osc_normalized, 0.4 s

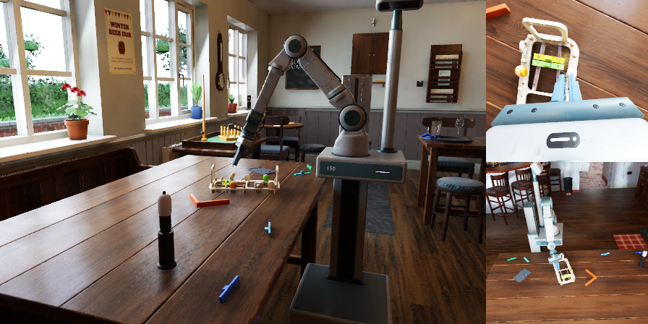R 140 -503 113, 21 -36 -91, -86 -51 0, 6. Base. Camera 1695 92 444, -92 -33 -19, -34 94 0

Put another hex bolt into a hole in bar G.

[0.140, 0.002, -0.087, -0.027, -0.017, -0.209, 0.90, 0.000, 0.000, 0.000]
